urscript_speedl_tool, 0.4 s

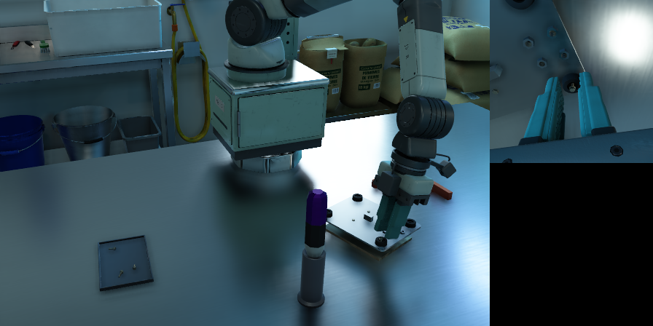R 269 538 800, -20 97 -11, 46 0 -89, 19. Camera 1364, 0 44 90, 100 1 0

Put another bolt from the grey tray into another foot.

speedl(in_tool([-0.097, -0.056, -0.012, -0.09, 0.30, -0.56]), a=5)
rq_move(185)
